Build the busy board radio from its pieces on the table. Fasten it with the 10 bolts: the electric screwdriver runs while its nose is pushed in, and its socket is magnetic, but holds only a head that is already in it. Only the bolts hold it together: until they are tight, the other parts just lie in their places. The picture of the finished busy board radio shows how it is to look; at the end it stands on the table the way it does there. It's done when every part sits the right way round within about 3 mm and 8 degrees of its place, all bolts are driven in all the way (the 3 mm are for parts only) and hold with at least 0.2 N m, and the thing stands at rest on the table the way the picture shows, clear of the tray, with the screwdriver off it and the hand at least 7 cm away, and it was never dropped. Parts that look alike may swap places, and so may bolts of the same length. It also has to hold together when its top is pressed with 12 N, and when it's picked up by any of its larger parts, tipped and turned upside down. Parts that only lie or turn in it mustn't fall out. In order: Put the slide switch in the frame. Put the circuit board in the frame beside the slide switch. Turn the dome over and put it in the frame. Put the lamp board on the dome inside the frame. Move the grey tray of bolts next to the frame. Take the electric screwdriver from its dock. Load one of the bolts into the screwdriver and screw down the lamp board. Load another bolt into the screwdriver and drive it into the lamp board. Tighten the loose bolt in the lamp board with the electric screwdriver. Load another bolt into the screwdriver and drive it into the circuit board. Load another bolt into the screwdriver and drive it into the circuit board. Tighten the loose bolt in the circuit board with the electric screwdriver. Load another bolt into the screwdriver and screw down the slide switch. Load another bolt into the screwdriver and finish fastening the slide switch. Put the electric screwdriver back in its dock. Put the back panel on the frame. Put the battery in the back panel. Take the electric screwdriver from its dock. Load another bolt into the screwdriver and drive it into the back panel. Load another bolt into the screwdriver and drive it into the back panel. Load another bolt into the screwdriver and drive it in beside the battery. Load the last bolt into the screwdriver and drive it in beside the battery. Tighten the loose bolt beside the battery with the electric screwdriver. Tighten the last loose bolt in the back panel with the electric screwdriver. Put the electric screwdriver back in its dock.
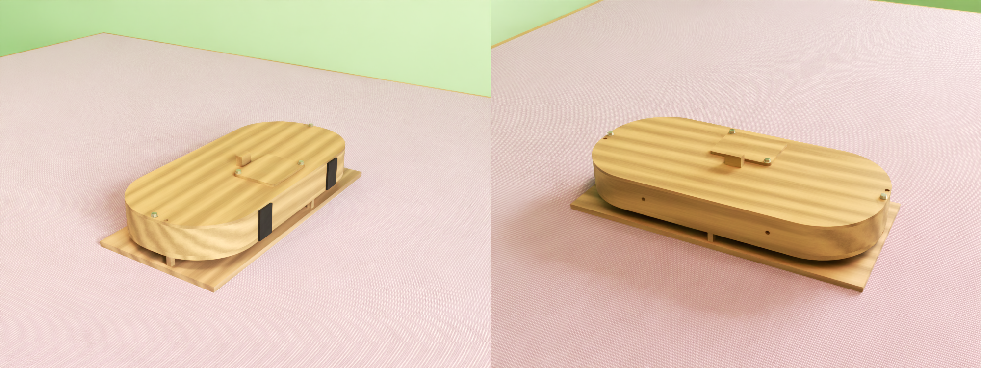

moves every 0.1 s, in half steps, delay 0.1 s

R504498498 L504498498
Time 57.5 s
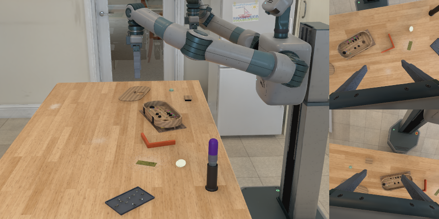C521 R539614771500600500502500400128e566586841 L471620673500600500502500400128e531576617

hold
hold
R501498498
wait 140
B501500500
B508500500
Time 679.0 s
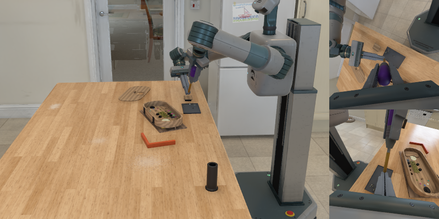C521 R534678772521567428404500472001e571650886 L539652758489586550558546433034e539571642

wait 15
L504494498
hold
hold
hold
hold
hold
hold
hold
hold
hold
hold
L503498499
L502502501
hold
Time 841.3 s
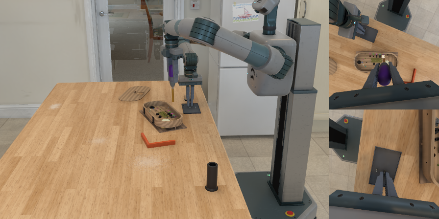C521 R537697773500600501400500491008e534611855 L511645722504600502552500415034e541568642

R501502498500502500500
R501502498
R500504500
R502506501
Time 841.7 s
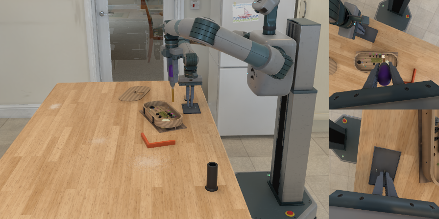C521 R537697773500600502400500492008e534611855 L511645722503600502552500415034e541568642

R502506501
R503506499
R503504499
R503504499
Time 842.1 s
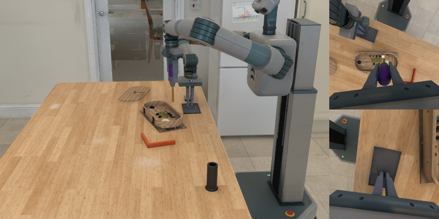C521 R537698773500600502400500493008e534612855 L511645722504600502552500415034e541568642

R502504501
R502504501
R503498499
hold
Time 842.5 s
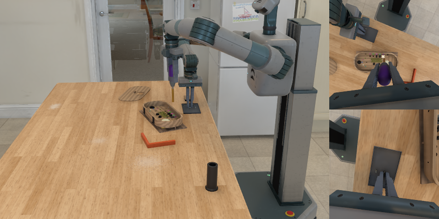C521 R537699773500600501400500493008e534612855 L512645722503600502552500415034e541568642

hold
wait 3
R502498501500500500497
hold
hold
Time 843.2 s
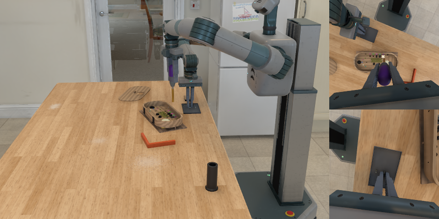C521 R537699773500600502400500493008e534612855 L511645722504600502552500415034e541568642

hold
hold
hold
R501498498500500500497
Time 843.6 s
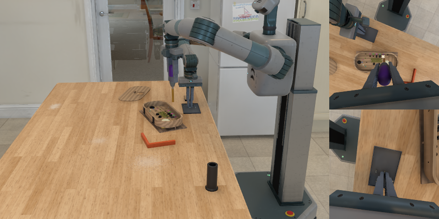C521 R537699773500600502400500493002e534612855 L511645722504600502552500415034e541568642

hold
hold
R502498501500500500507
hold
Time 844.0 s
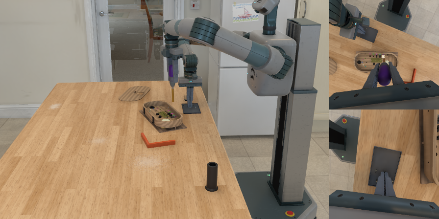C521 R537699773500600502400500493002e534612855 L511645722504600502552500415034e541568642

hold
hold
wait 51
R503498499500500500504 L504496500502500501504
R503492499 L515494511506498501500
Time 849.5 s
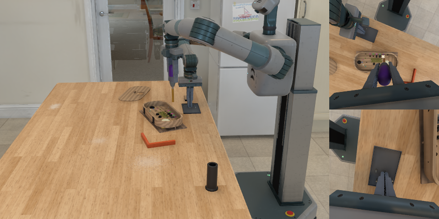C521 R537699774500600502400500493002e534612855 L511645722504600502552500415034e541568642

R501482498 L529490521512496502500
R501468498496498500500 L549484539522494506500
R501456498486496497500 L567478556534492508500
R501450498467492493500 L585472574542490510500
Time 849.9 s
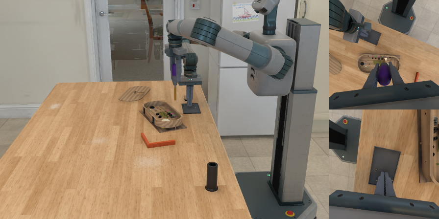C521 R536696773500600500400500492002e534611855 L516644726501599510554508416034e542568640

R499448495450488487500 L595468584550490510500e525502452
R498448492427484483500 L596470587550490510500
R496448491410482481500 L589478586546490508500
R492448493402482483500 L571492573538492506500
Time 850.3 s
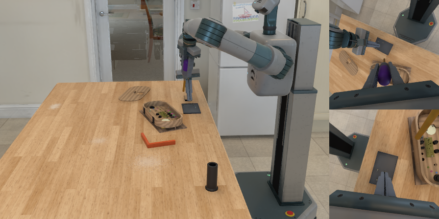C521 R536687772509596472401504484002e545612871 L530639739493593535557533425034e546567633

R490450497405484485500 L554506563530494503500
R489458499423488490500 L531524550
R491470500441492494500e558546535 L515538538512498500500e476520526
R495482497465496496500 L503542532
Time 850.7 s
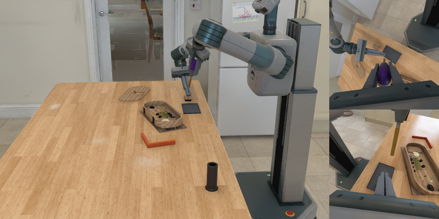C521 R535680772520570431404502473002e565624889 L538641750490587549559545433034e546569632

L498542524
L499532518
L499522513
L501512507
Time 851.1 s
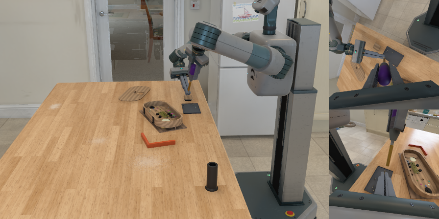C521 R534679772522562424404500472002e569627891 L538648754490586550559546434034e542572637

hold
hold
hold
hold
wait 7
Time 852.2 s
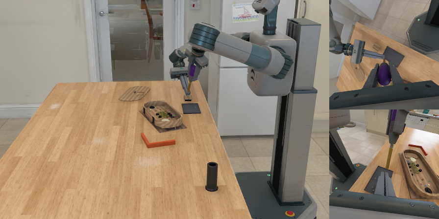C521 R534679772522562424404500472002e569627891 L538650755490586550559546434034e540573638

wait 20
L504496498500500500490
L504498500
L507498504
L509500508
L512502511
R501496498 L511504509
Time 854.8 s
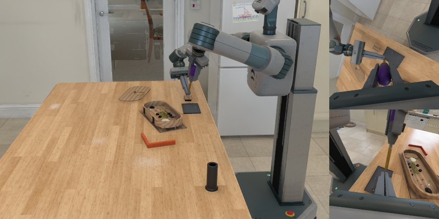C521 R534679772522562425404500472002e569627891 L538650756490586550559546434034e540573639

L508506507
L502506504
L501506503
L499504502
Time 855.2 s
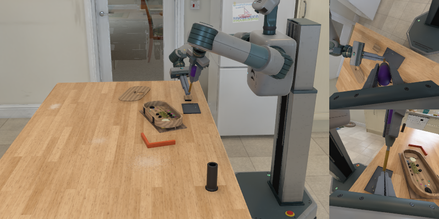C521 R534679772522562425404500472002e569627891 L539651757490586550559546434034e539573641

L501506503
R504496498497500501500 L501508503
L501510505
Le495504509
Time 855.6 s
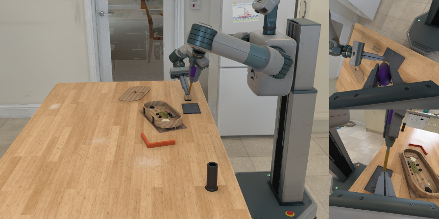C521 R534679773522562425404500472002e569627891 L539652758490586550559546434034e539574642

R503492495 L501508503
L501506503
L502506501
hold
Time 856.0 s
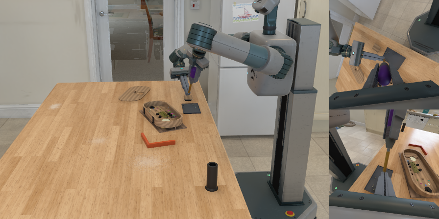C521 R534679773522562425404500472002e570627891 L539653758490586550559546434034e538573643

hold
L504500498
L505494496
L505492496
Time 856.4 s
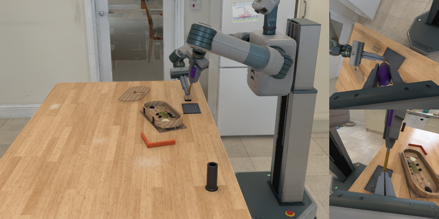C521 R534679773521562425404500472002e570627891 L539653758490586550559546434034e538574643

L505494496
hold
hold
hold
hold
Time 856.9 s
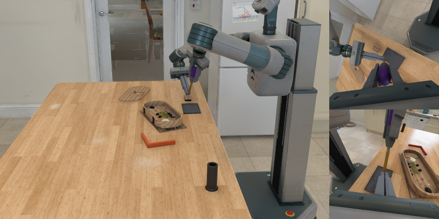C521 R534679772522562424404500472002e570627891 L539652758490586550559546434034e539573642

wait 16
R502496497503500502500
R502496497510500503500 L502502501
R503496499516500504500
R503494499519500506500
R503494499522500506500 L502504501
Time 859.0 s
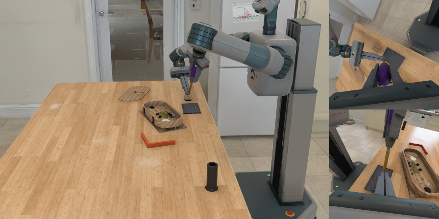C521 R534679772521565427404500472002e569626891 L539652758490586550559546434034e539573642

R503494499521500507500 L501506503
R503494499518500505500 L500508504
hold
L501502503
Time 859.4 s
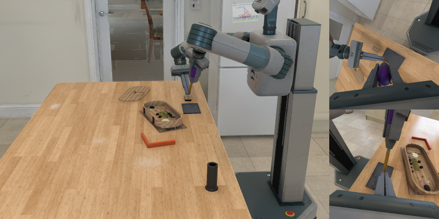C521 R534679773518575436404500472002e565622889 L539653758490586550559546434034e538574642

L504496498
L503494495
L503494495
L502496497
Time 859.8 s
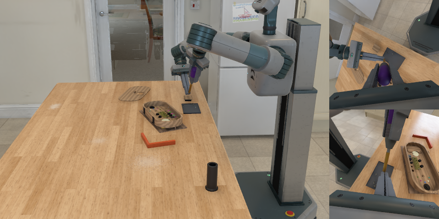C521 R534679773518576438404500472002e565621888 L539652758490586550559546434034e538573642

hold
hold
L503498499
hold
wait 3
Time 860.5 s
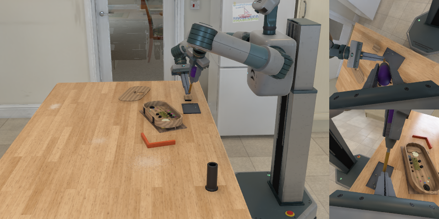C521 R534679773518576437404500472002e565621888 L539652758490586550559546434034e539573642

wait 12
R502496497498500499500
R502498497488500498500 L502500501
R503498495474500492500 L501502503
R502500492465500489500 L502504504
R502498492459500488500
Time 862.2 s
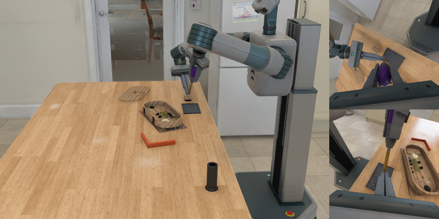C521 R534679773520571432404500472002e566623889 L539652758490586550559546434034e539573642

R503498490456500489500
R502496492458502490500
R502496492462502490500 L502504501
R502496492468502491500 L500508504
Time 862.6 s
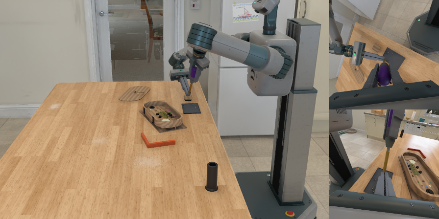C521 R535679772524552418404500472002e572631892 L539652758490586550559546434034e538573642

R501496494478500494500
hold
R501492494494500499500 L503498499
L504492498
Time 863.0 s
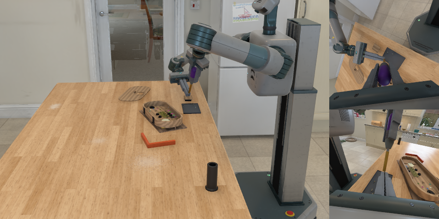C521 R534680772525542413404500472002e574636892 L539653758490586550559545434034e538574643

L505492496e503496495
R503494495 L504494498
L503496499
hold
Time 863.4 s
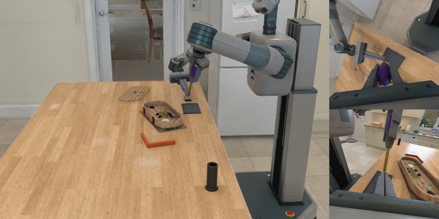C521 R535679772525541412404500472002e574636892 L539652758489586550559546434034e539572642

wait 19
L503498499
L504496498
L503492495
L504488493
R501498498502500501500 L505486491
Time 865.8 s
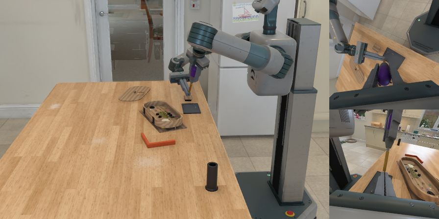C521 R535679771525541412404500472002e574636892 L539652758490586550559546434034e539572642

R501498498506500501500 L505484491
R501498498511500504500 L505484491
R501498498518500505500
R503498499521500507500 L503490495
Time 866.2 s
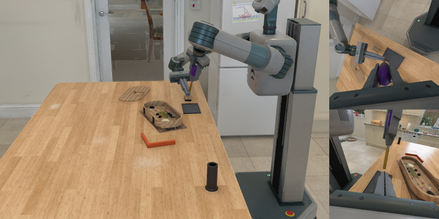C521 R534679771525544414404500472002e574635892 L540650757490586550559546434034e540572640

R502496501524500507500e480464495
R502496501521500507500
R502494501518500505500
hold
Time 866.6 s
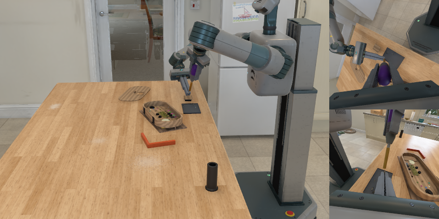C521 R534679772523555420404499472002e572630892 L540649756490586550559546434034e540571640

hold
L503498499
hold
hold
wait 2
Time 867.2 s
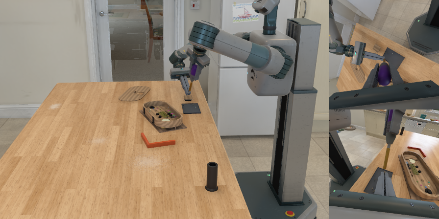C521 R534678772522558422404499472002e571628892 L540649756490586550559546434034e540571640

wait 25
L501498498
L500502500
L499504502
L498506503
L501506503
L502504501
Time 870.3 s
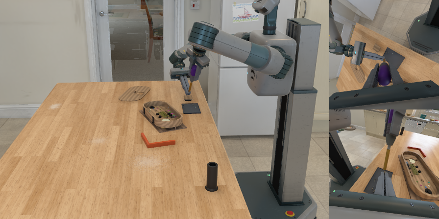C521 R534678772522558422404499472002e571628892 L539650757490586550559546434034e540572641

L503502499
L503502495
L505500496
hold
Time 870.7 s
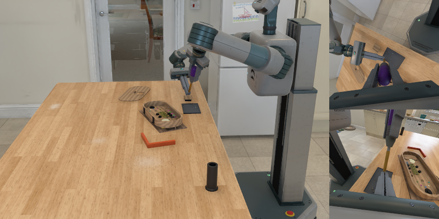C521 R534678772522558422404499472002e571628892 L539651757490586550559546434034e539573641

L503496502
L502494504
L500494504
L499494502
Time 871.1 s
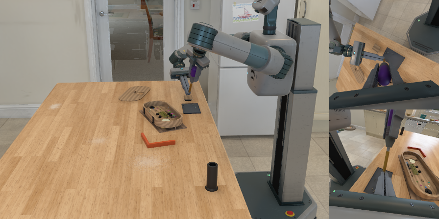C521 R534678772522558422404499472002e571628892 L539651757490586550559546434034e539573641

L498496499
L499498495
hold
L502500492
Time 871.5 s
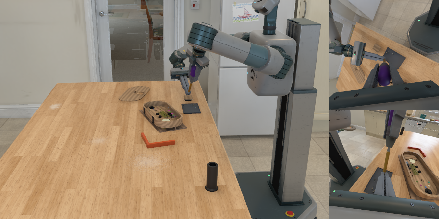C521 R534678772522558422404499472002e571628892 L539651758490586550559546434034e539573642

hold
L506500494
L506498497
L505498499
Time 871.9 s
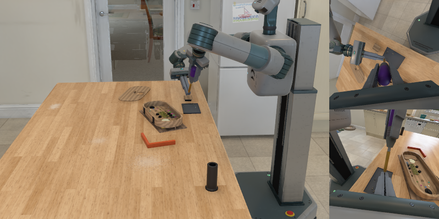C521 R534678772522558422404499472002e571628892 L539651757490586550559546434034e539573641

L503496502
hold
L501494503
hold
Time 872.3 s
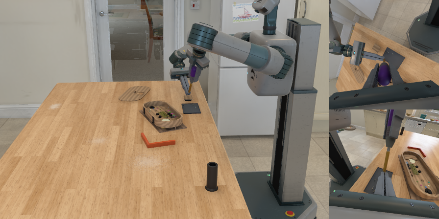C521 R534679772522558422404499472002e571628892 L539652757490586550559546434034e539573641

L501496498
L499498497
L500500496
L502500497
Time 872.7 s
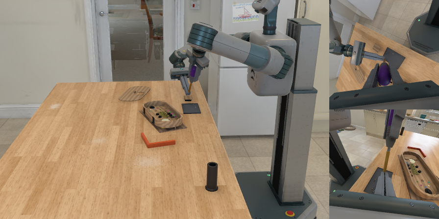C521 R534678772522558422404499472002e571628892 L539651758490586550559546434034e539573641

L505500496
hold
L505500499
hold
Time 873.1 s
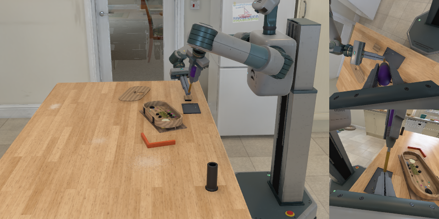C521 R535679772522558422404499472002e571628892 L539652757489586551559546434034e539574641

L504498500
hold
L502498501
L502502501e498500503
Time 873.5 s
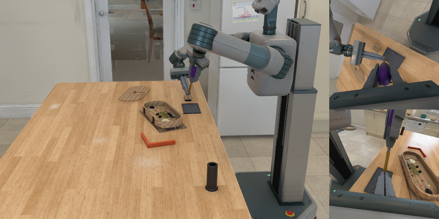C521 R535679772522558422404500472002e571628892 L539652757489586550559546434034e539573641

L501504503
L501506503
L502506504
L502506504
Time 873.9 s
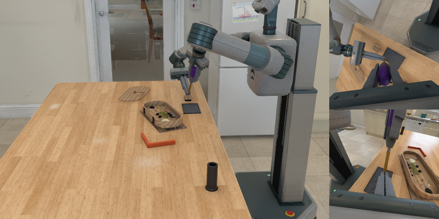C521 R534679772522558422404500472002e571628892 L539652758490586550559546434034e539573642

hold
hold
L503500499
L505494496
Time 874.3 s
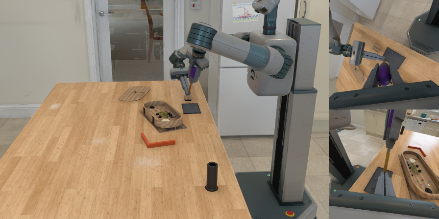C521 R534679772522559422404500472002e571628892 L539653758489586550559546434034e538573643

L505492496
L503492495
R502496497 L505494496
hold
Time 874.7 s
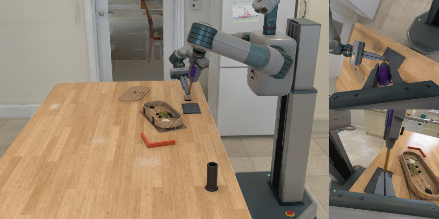C521 R535678772522558422404499472002e571628892 L539652758489586550559546434034e539573642

L504496498
hold
hold
hold
hold
hold
L504496498
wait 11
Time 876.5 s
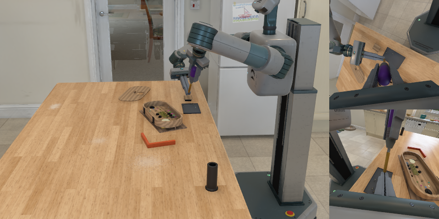C521 R535678772522558421404499472002e571628892 L539652758489586550559546434034e539573642

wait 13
L503500499
hold
L503502499
L503500499
hold
hold
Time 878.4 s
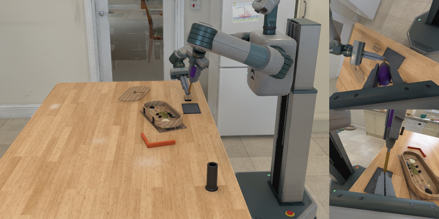C521 R534679772522558422404500472002e571628892 L539652758489586550559546434034e539573642

L504496498
hold
L504496498
L504496498
hold
R501500498500500500514
R501500498500500500512
hold
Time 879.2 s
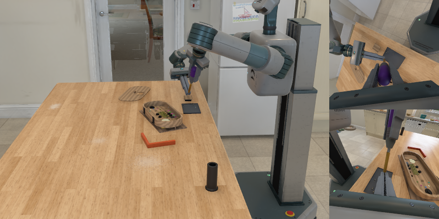C521 R534678772522558422404499472015e571628891 L539652758490586550559546434034e539573642

hold
hold
hold
hold
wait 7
